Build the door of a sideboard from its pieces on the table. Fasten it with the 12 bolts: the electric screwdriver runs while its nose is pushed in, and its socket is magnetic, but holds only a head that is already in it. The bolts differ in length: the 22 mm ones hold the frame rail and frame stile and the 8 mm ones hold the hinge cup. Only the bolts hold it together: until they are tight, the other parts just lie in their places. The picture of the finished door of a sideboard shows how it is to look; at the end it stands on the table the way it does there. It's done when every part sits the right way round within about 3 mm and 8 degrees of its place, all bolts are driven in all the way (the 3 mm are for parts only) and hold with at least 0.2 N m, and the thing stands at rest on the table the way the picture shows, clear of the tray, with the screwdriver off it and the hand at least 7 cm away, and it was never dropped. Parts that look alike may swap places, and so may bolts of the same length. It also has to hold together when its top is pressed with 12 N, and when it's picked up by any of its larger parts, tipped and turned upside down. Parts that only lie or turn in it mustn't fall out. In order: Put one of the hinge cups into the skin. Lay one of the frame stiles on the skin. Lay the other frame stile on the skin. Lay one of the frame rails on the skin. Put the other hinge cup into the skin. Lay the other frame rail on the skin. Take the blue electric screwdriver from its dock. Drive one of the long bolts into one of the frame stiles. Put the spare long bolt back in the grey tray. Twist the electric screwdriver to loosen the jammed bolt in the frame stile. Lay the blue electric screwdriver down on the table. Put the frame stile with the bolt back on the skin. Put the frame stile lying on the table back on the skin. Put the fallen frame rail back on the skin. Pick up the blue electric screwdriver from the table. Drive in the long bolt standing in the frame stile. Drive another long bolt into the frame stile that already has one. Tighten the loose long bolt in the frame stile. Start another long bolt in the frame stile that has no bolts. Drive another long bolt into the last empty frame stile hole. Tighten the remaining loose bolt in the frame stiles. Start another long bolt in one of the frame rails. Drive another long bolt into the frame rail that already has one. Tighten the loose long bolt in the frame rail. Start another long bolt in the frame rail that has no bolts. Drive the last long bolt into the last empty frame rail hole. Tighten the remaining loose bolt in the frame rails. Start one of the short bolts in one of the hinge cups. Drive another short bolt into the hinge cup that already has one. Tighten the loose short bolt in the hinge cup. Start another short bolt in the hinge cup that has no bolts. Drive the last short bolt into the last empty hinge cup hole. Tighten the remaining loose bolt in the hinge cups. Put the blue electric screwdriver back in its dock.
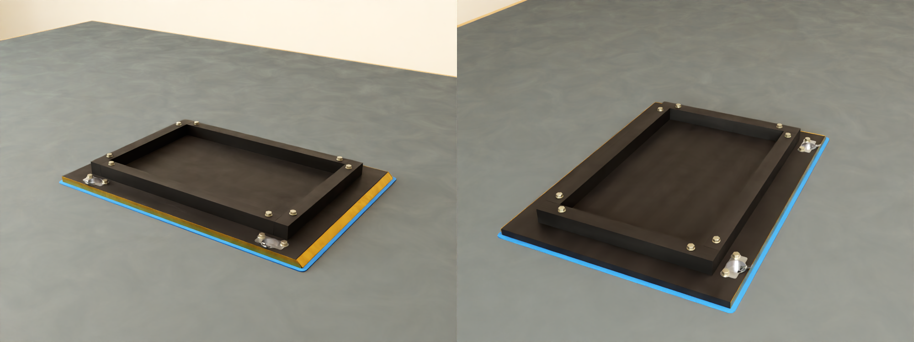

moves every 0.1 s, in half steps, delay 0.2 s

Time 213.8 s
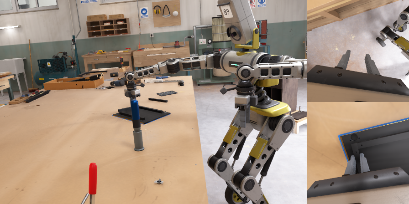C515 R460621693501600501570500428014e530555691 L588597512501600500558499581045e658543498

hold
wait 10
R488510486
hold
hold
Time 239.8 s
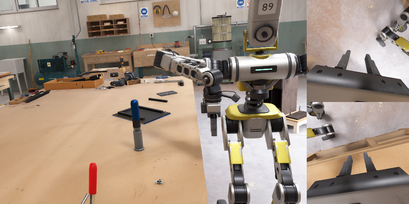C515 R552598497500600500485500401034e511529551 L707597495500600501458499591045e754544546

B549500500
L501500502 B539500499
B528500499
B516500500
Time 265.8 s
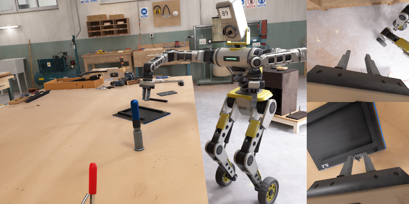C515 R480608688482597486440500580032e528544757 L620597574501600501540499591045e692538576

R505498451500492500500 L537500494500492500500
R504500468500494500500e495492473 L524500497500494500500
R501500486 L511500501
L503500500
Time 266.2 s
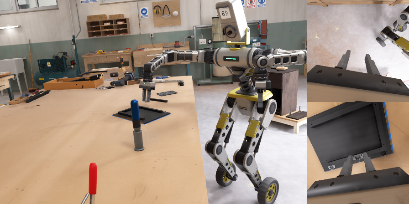C515 R481608679483597485436500577032e526544750 L627597573501600501535499594045e698542578

R500498497 L502500499
L502500499
hold
hold
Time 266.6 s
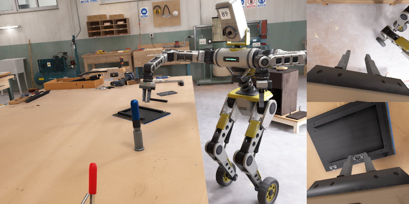C515 R481608678483597485435500576032e526543748 L628597573501600500534499594045e700543579

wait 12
R500500500500502500500
R498500501499510498500
R500500503497520497500
R498502504493540492500
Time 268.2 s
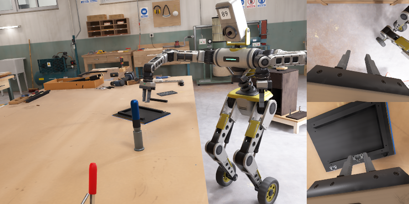C515 R481608678482597485436500577032e526543748 L628597573501600501534499594045e700544579

R497502508491556489500
R496502511490568488500
R496502511490576488500e501496502
R496502511490578488500
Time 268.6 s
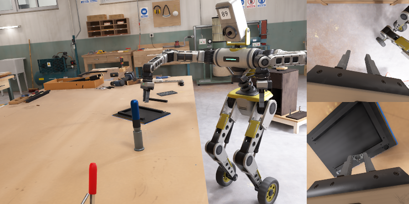C515 R481609679484598486464508593032e526544748 L628597573501600501534499594045e700544579

R495502510490578488500
R495504512491578487500
R495506512491578487500e499498498
R495502510491578489500
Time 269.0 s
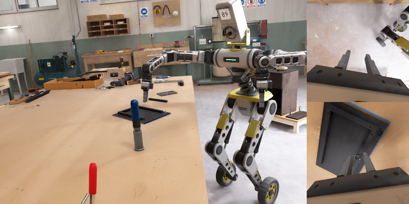C515 R480609681485598487521516596032e526544749 L628597573501600501534499594045e700544579

R495500510491578489500
R495502510492578488500
R495502510492578488500e502496499
R496504511492578491500
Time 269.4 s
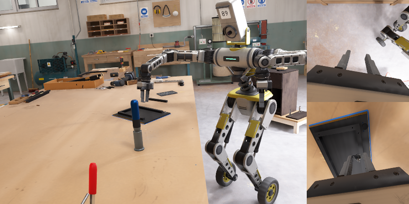C515 R479610684487598489572517568032e526544749 L628597573501600501534499594045e700543579

R496502511492578491500
R495502512494578490500
R494504511494580490500
R495504510492580491500e500496497
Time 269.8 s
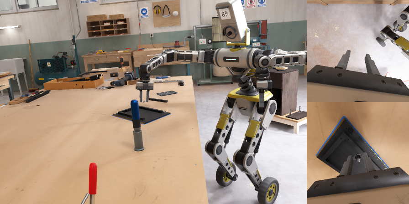C515 R478610686488599490598513517032e526544749 L628597573501600501534499594045e700544579

R495504510492578491500 Le500500500
R496502511493578492500
R496502511495578491500
R495506512495580491500
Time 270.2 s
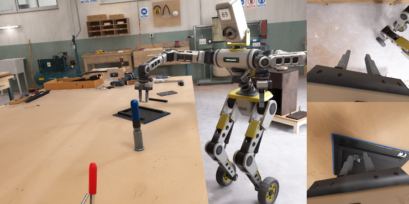C515 R477611688490599491594507466032e527543748 L628597573501600501534499594045e700544579

R494502511495580491500
R496502511496578493500
R496504511495578494500
R494504511495580494500
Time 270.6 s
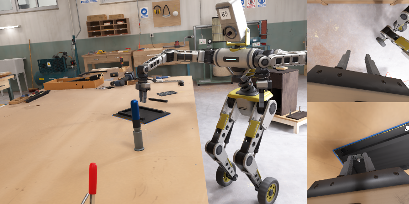C515 R476612691492599493554499416032e526543748 L628597573501600501534499594045e700544579

R494504511496580493500e499496496
R495502510496578493500
R495502510498578494500
R496504511498580494500
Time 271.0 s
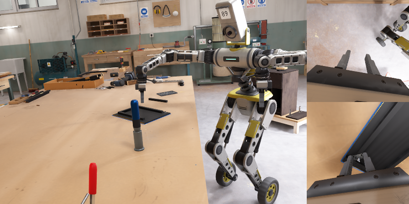C515 R474612693493600495498494400032e526544748 L628597573501600500534499594045e700543579

R495502510498580494500e500496497
R495502512498580494500 Le500506500
R496502511496580495500e500496497
R496504511499580496500 Le500504500
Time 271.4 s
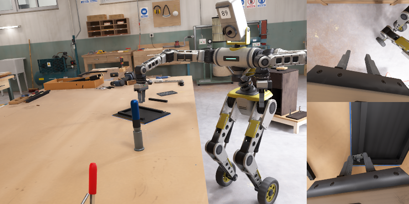C515 R473613695495600496443494418032e526543748 L628597573501600500534499594045e700543579

R495500510499578496500
R495502512499578496500
R496504514499580496500
R496502511500580497500
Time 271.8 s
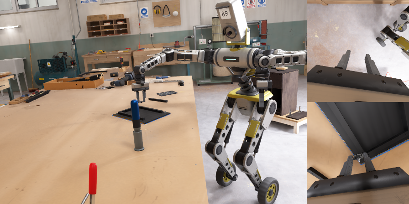C515 R473613697496600497407496463032e526542747 L628597573501600501534499594045e700543579

R495502510500580497500
R495504510500580497500
R495502510500576497500
R495502507500560497500
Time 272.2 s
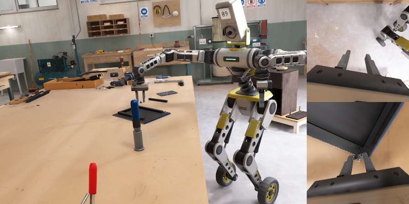C515 R472614700498600499402498521032e526543747 L628597573501600501534499594045e700543579

R497502505500544497500e499494493
R498504504502536499500e499484490
R500502503502530499500e502462477 Le500502500
R498500501500526500500e504448465
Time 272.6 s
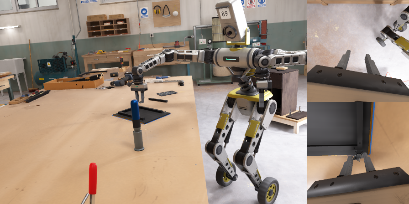C515 R471615701500600499419500559032e526543746 L628597573501600500534499594045e700543579

R495496504500520500500e505458466
hold
hold
hold
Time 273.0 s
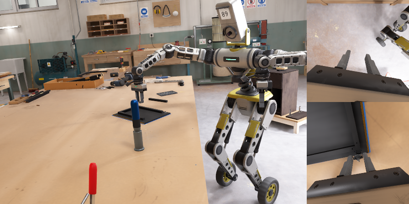C515 R470615702500600500430500572032e527534740 L628597573501600501534499594045e700544579

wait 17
R500502500
R500504500
R500508500
R498512501
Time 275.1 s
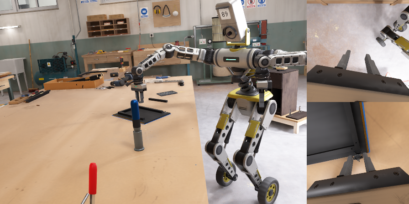C515 R470615702500600500430500572032e527534739 L628597573501600501534499594045e700544579

R498516501
R500518500
R502520499
R500520500
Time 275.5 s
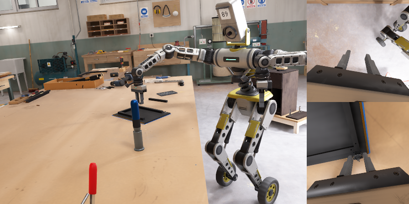C515 R470617702500600500430500572032e526535739 L628597573501600501534499594045e700544579

R500516500
R500510500
R500508500
R499506498
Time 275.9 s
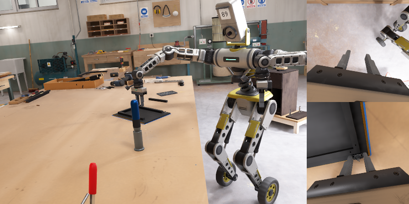C515 R470621702500600500430500572032e526538738 L628597573501600501534499594045e700544579

R497504497
R497502497e498510501
R497500497
hold
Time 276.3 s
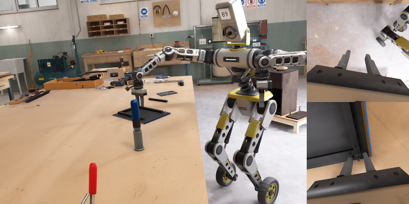C515 R470623702500600500430500572032e526539738 L628597573501600501534499594045e700544579

R499500498
R499502498
hold
R499504498
hold
R497502500
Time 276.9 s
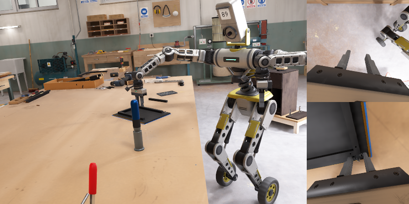C515 R470623702500600500430500572032e525540738 L628597573501600501534499594045e700544579

hold
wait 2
R497502500498500501514
R497502500498500501510
R500502500500500500500
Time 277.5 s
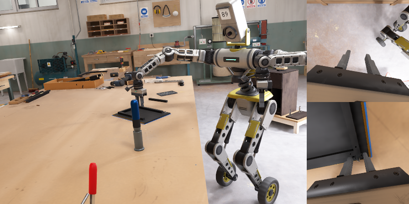C515 R470623702501600500430500572032e525540738 L628597573501600501534499594045e700544579

hold
R500500500
R500494500
R500486500
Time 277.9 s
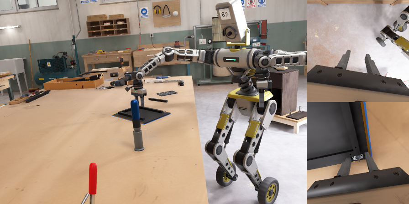C515 R470623702500600500430500572042e525540738 L628597573501600501534499594045e700544579

R501472502
R503464503
R501460502e505472503
R501464502
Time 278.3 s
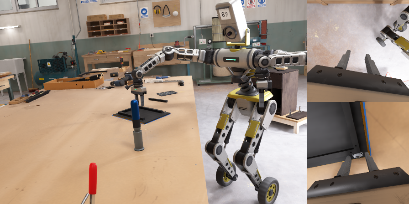C515 R470619702500600500430500572042e526538739 L628597573501600501534499594045e700544579

R502472499
R500486500
R500494500
hold
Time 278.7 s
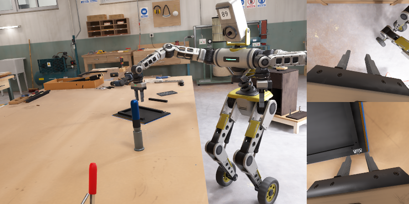C515 R470612702500600500430500572042e527534740 L628597573501600501534499594045e700544579

hold
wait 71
R502496499
R502488499
R505478496500494500500
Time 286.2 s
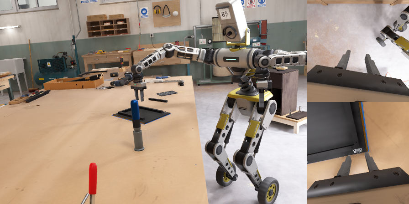C515 R470612702500600500430500572042e527533740 L628597573501600501534499594045e700544579

R515472490500480500500
R527472479500464500500e504492520
R540478470500446500500e502506527
R549486462500432500500e501516528
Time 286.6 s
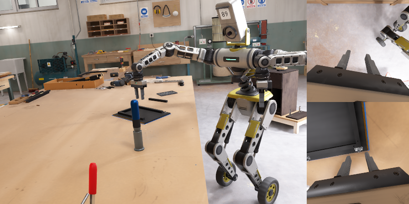C515 R472608701500600500426500567042e527531741 L628597573501600501534499594045e700544579

R557490459500424500500e498524523
R558490457500420500500 Le500494500
R557492456500420500500e500502503
R556490454500422500500
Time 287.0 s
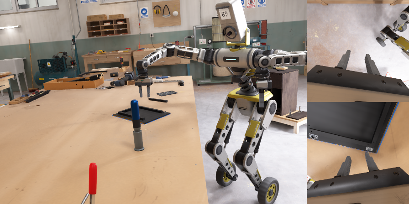C515 R482604693500600500404500526042e528534747 L628597573501600501534499594045e700544579

R560494456502422499500
R559488455499422498500
R560490456499422498500
R560490456500420500500e499488480
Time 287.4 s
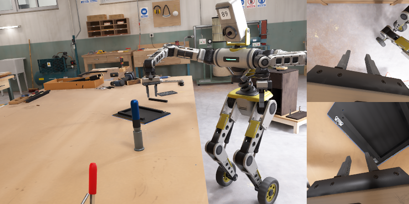C515 R494602684499600500405499468042e528534746 L628597573501600501534499594045e700544579

R560490456500420500500
R560488456500422500500
R560490456502422499500
R557490456502424499500e500490466
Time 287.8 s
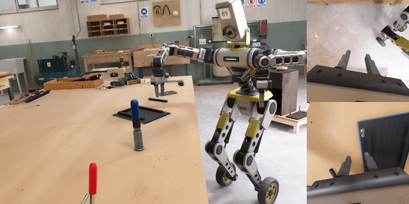C515 R507600675499600500439499421042e527532743 L628597573501600500534499594045e700544579

R551492458499430498500
R542492466499440498500
R529496478500458500500
R517498486500476500500
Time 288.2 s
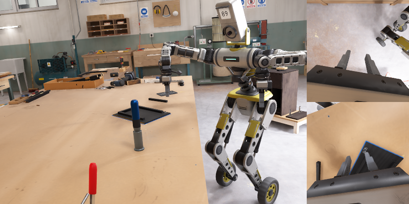C515 R519598665500600500490500401042e527530736 L628597573501600501534499594045e700544579

R508500493500490500500
hold
hold
hold
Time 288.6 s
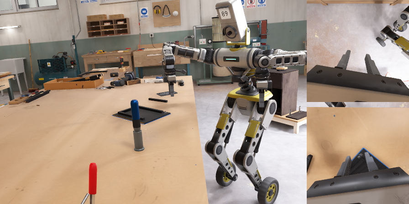C515 R523597662500600500512500401042e527530733 L628597573501600501534499594045e700544579

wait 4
B500500497
R498500507 L493500501500502500500 B500500489
R494500521500504500500 L479500503500504500500 B500500477
R490500535500508500500 L466500506500508500500 B500500465
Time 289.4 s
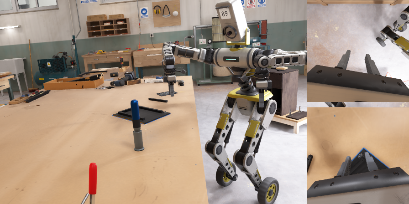C515 R523597663500600500511500401042e527530734 L628597573501600501535499594045e700544579

R491500542500510500500 L458500510500510500500 B500500455
R494500542500510500500e508498540 L459500511500510500500 B500500446
R496500541500510500500 L461500513500510500500e459480493 B500500438
R497500537500508500500 L465498512500508500500 B500500431
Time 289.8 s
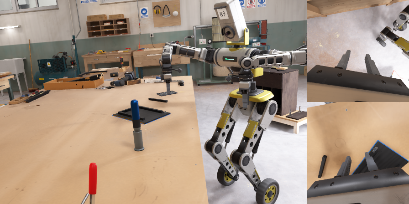C515 R519597684499600500494500400042e532531750 L607597577501600501550499587045e682541572

R499500533500506500500 L471498512498506501500 B500500425
R501502526500506500500 L476502512500506500500 B500500422
R503500519 L482500510500506500500 B500500420
R503500513502504499500 L491500508 B500500420
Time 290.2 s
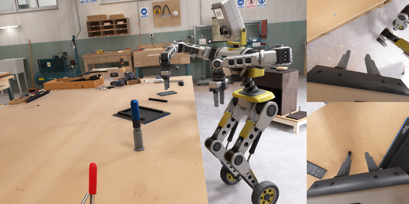C515 R520597717499600500468500405042e548531778 L576597591501600500571499570045e648538567

L497498505 B500500421
R500500500500500500500 L500500500 B500500425
R496500493 L505500493500498500500 B500500430
R495500485500496500500 L511500488500496500500 B500500437
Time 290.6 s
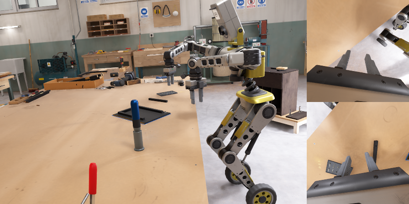C515 R529597748500600500445500417042e572531801 L552597612501600500587499550045e614537571

R490498479500494500500 L514500483501494502500 B500500444
R486498475500494500500 L517500477501494502500 B500500454
R482500470500492500500 L520500472500492500500 B500500464
R480500467500490500500 L522500468500492500500 B500500475
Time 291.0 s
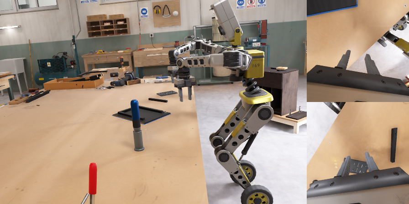C515 R538597765499600500433499426042e591531811 L540597627501600500593499536045e593538577

R477500464500490500500 L522500465500490500500 B500500486
R476500463500490500500 L524500463500490500500
R478500466500492500500 L522500468500492500500
R485500476500494500500 L516500476500494500500
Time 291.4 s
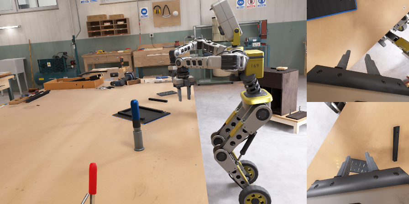C515 R538597765500600500432500426042e594530810 L540597627501600500593499536045e591541577

R494500487 L509500486
R498500494
hold
hold
